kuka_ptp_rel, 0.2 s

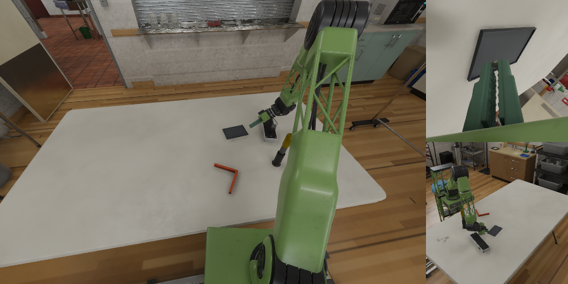R joints 14 49 109 54 59 72, 783 -10 50, -9 73 -67, -73 41 55, 6. Torso joints 587. Base. Head 2 48. Camera 19 197 747, 67 2 -74, 3 -100 0

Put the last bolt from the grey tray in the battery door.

PTP_REL {A1 -1.12, A2 -0.97, A3 -3.55, A4 -14.44, A5 -1.49, A6 14.69}
GRIP(0.3)
